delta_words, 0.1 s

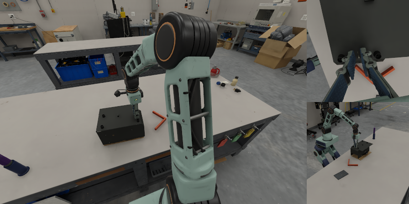R -108 519 493, 0 100 0, -40 0 92, 15. Base. Camera 691, 0 65 76, 100 0 0

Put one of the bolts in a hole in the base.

R left 1 up 7 near 1 tipnear 2 ccw 1 tipleft 4 open 1 B500500500
